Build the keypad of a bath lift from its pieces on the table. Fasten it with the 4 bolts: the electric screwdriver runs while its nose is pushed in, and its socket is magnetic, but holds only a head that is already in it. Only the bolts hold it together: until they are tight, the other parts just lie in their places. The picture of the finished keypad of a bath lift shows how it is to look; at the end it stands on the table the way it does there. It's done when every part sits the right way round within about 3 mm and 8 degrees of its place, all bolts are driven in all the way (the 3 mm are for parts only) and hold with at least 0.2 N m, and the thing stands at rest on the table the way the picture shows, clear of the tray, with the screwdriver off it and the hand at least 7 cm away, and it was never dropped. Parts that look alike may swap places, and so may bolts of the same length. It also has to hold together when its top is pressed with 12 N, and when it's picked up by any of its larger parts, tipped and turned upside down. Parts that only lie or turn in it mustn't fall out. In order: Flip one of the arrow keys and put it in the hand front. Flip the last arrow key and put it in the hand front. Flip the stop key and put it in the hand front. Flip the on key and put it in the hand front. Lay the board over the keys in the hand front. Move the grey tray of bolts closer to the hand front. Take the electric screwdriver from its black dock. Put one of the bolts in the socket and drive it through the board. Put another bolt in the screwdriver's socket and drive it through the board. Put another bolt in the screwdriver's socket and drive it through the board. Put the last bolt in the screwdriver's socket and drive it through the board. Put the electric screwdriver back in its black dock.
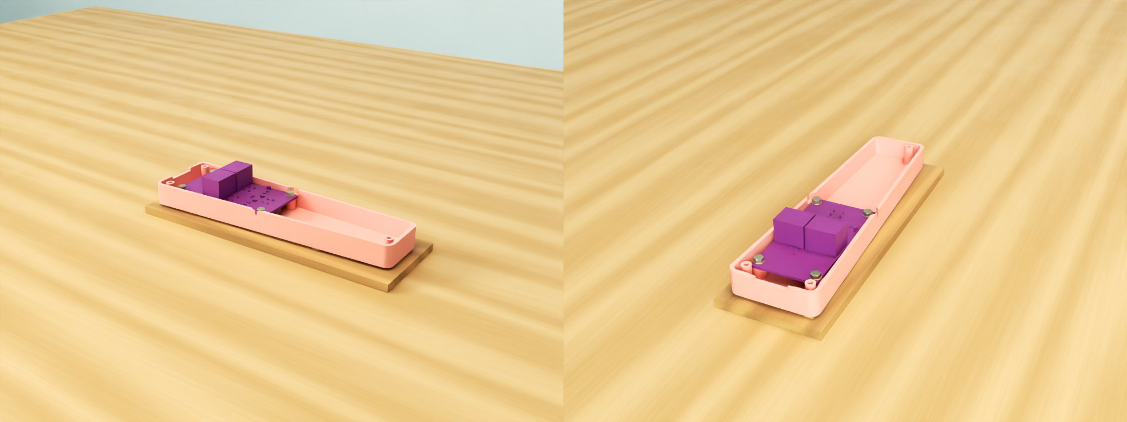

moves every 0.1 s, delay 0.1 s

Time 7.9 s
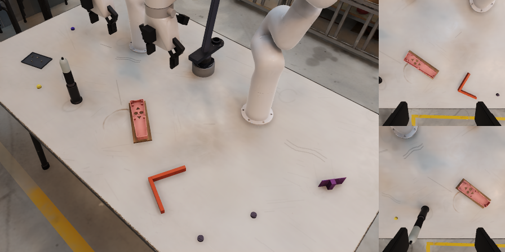C549 R425668509500600500573500432089e431611615 L478662457500600500573500432089e582608479

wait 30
R498500501500502500460 L501501498500498500460
R491502503500508500460 L504505489500490500460
R483505506500517500460 L508510479500479500460
R475507509500525500500 L512514467500469500500
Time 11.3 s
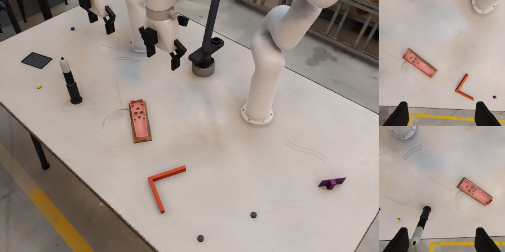C549 R423668510500600500567500426086e432611616 L479663454500600500580500440087e582609479

R470508510500530500460 L513516462500464500460
R466509511500533500460 L515518457500461500460
R465512511500534500465 L515518457500461500464
R464512511500535500500 L515518456499460500500
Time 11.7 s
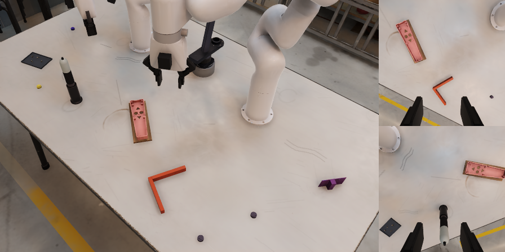C549 R410672514500600500529500404049e435612618 L484670438500600501599500489050e582609481

R465512511500534500500 L514519458499461500500
R465513512500535501500 L515522457500460500500
R467513511500533501500 L515522459500462501500
R467514511500533500500 L515523458499462500500
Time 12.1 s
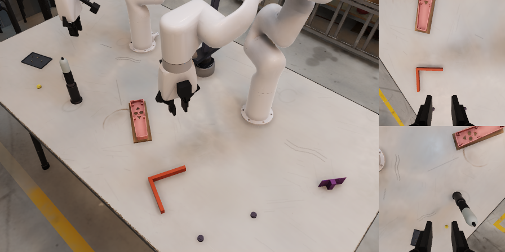C549 R395677519500600500479500402028e438611617 L490678420500600501589499545028e577608481

R465516512500534500500 L516524457499461500500
R466517512500534500500 L515524460499462500500
R465518511500535501500 L516526459499461500500
R464519511500534501500 L513527461499462500500
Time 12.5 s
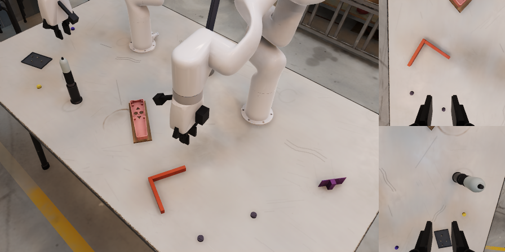C549 R381684524501600500434501425028e441609612 L497689402501600501551499586028e570607478

R464520511500534501500 L513528460499463501500
R465520511499534500500 L513528460499464501500
R465522510499534501500 L514530460500463500500
R468522509500532501500 L514530462500464500500
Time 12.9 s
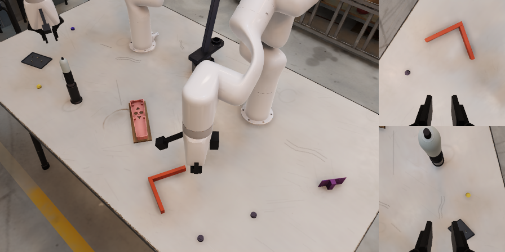C549 R366693529501600500406501466028e440608603 L503701385500600501498499600028e560607471

R470521509500530501500 L513529463499465500500
R473518508500526500500 L513529464499466500500
R477516507500522500500 L511528466499468500500
R483511505500517501500 L511526470499472500500
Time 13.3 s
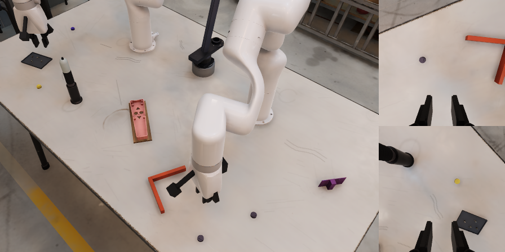C549 R353702533501600500401501511028e436607591 L509715368501600501444500583028e547613458

R487508504500513501500 L509522475499477501500
L506519486499486501500
R498501501 L502516494
L499510499500499500500
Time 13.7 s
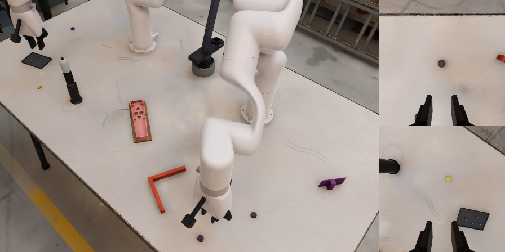C549 R349704534500600501403500522028e434608588 L512722361500600500427500568028e542616452

hold
hold
hold
hold
hold
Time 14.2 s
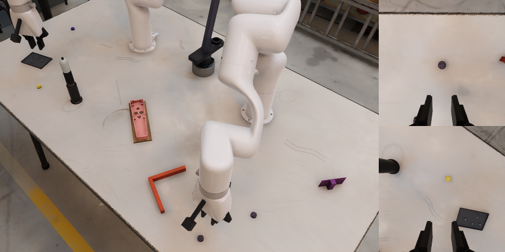C549 R349704534500600500402500522028e434608588 L512724361500600500426500568028e542617451

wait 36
L499501500500502500500
L497507497500511500500
L495515493500522500500
L492522490500532500500
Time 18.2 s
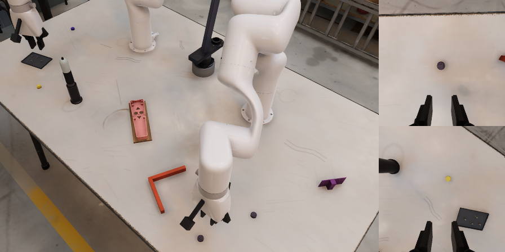C549 R349704534500600500402500522028e434608588 L511725360500600500431500572028e541617451

L490524488499537500500
L489524489500536500500e490514483
L491523490500532500500
L494518493500523501500
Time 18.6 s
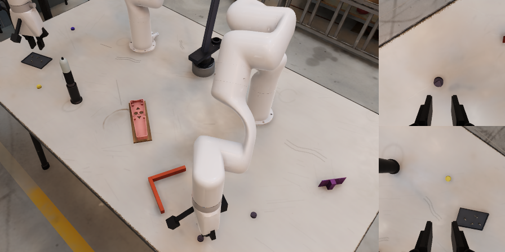C549 R349704534500600500402500522028e434608588 L507735356501600500474500596028e537623443

L497515496500514501500
L499509498499506500500
L498503499499502500500
L500499499
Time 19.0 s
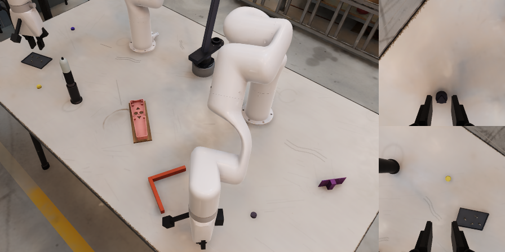C549 R349704534500600500402500522028e434608588 L505741354500600500498500600028e536627439

L501500500
hold
hold
hold
hold
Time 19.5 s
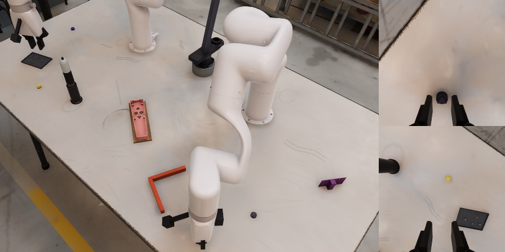C549 R349704534500600500402500522028e434608588 L505741354500600500498500600028e536626439

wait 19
L500501500
L500504500
L501507500
L501507500
L500506500
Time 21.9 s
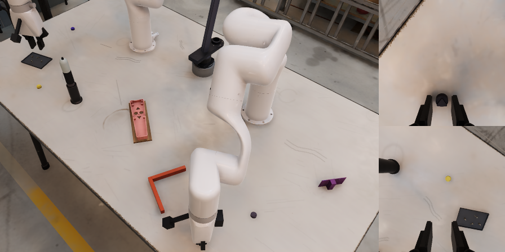C549 R349704534500600500402500522028e434608588 L506743354500600500498500600028e536627439

L499504501
L500503500
hold
hold
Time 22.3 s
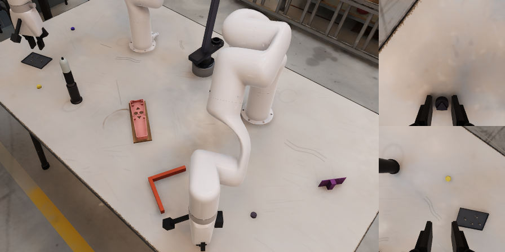C549 R349704534500600500402500522028e434608588 L506745354500600500498500600028e535628438

L499500500500500500484
hold
hold
hold
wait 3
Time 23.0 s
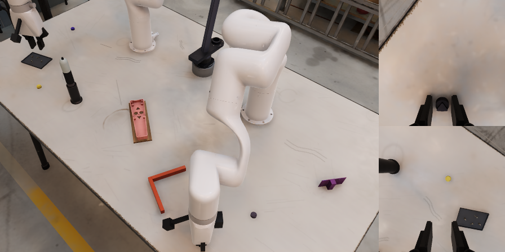C549 R349704534500600500402500522028e434608588 L505745354500600500498500600025e535628438

hold
hold
hold
L500500501500500500490
hold
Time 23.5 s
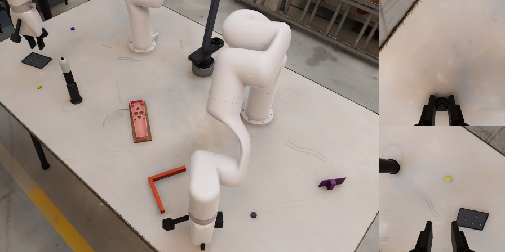C549 R349704534500600500402500522028e434608588 L506745354500600500498500600019e535628438

hold
hold
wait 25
R500500499499501500500 L500499500
R504495495498503499500 L500489500
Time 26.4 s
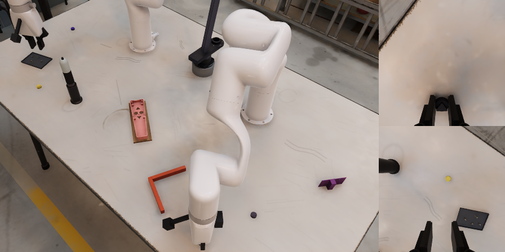C549 R349704534500600500402500522028e434608588 L506745354500600500498500600018e535628438

R510490491496505497500 L499477502501500501500
R516482484493507495500 L494466509502500504500
R520479482491510494500 L489464520505501507500
R521475478489511493500 L482464528507502511500
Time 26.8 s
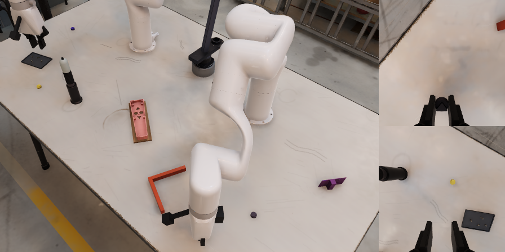C549 R353700530504600494404505529028e436607591 L505736356498600501497499600018e538624442

R524475478489511491500 L477466533509502514500
R525475476489511490500 L476469537510502515500
R524477476490512489500e502501515 L476470536510502515500
R524478475489512488500 L476470537510502515500
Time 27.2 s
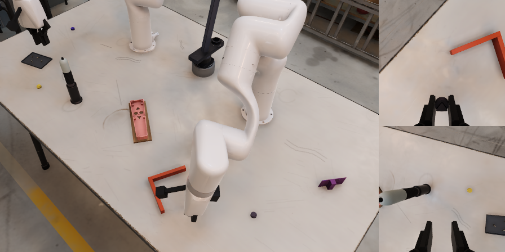C549 R363690521512597478412521542028e438607598 L496722369481597512501488599018e545616449

R523479475489512488500 L475472538510502515500
R525481475490513487500 L475473539510502516500
R527482473490512486500 L475472538509501516500
R527484474490512486500 L477473537509501516500
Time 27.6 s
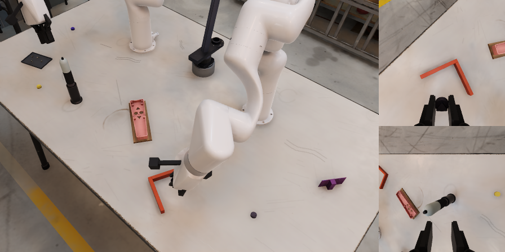C549 R375680509524588459428545553028e439608604 L485709386458587527509475596018e553611459

R527485473490512486500 L476473538510502517500
R528488473490511484500 L477474538510502517500
R526489472490511483500 L475474538509501517500
R528493471490511482500 L474474539509501517500
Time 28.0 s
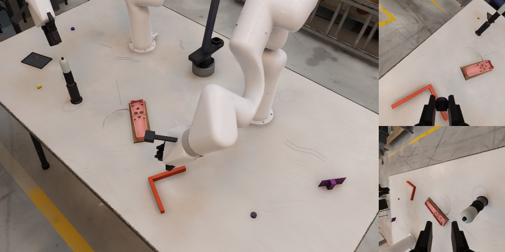C549 R384674498532576444446563556028e440608606 L476699400443573537517466593018e556609464

R528494470490510482500 L474475539509501517500
R528497471490510481500 L474477540510502517500
R529499471491509481500 L474478539510501518500
R529501472492508481500 L474480538509501518500
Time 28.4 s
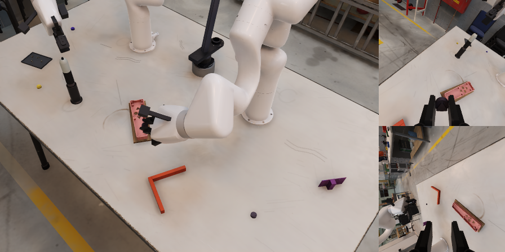C549 R396671486541558429474582552028e439608606 L465688417428552546527460587018e559608470

R529502472491507480500 L474481539509501518500
R529504473492506480500 L475482540510501518500
R528505474493506481500 L476483539510500518500
R529505475494504484500 L473484540508500517500
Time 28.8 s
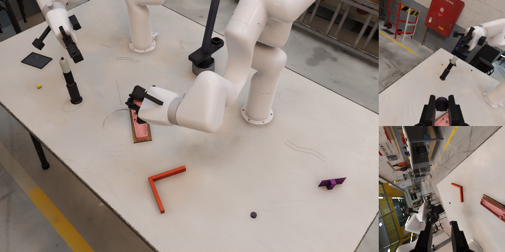C549 R408672474547536419504590543028e438607601 L455680433419525553539457581018e559607473

R528506479495503489500 L471485537507499515500
R524502482497502493500 L471491532505500510500
R522501485498501496500 L472496527504500506500
R518500488 L476498520
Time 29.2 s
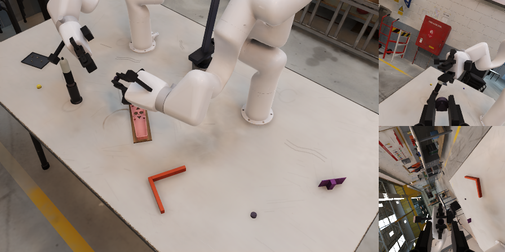C549 R420674464548523415522591536028e438607594 L443674449416503554548458577018e557608473

R513500492 L481500515
R507499495 L488500507
hold
hold
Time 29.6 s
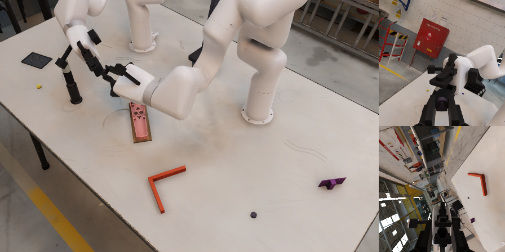C549 R426673460548521415523591535028e438607592 L435673456416500555549457576018e554608472

hold
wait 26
R501500500
R503500498
R505500497
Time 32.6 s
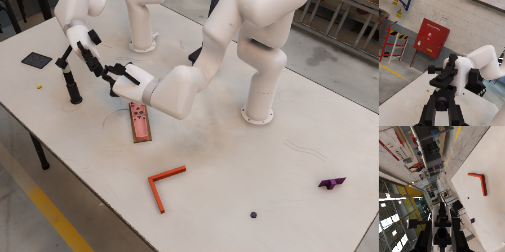C549 R426674460548521415523591535028e438607592 L435673456416500554549457576018e554608472

R505500496501499500500
R504501496
R504501497
R504501498
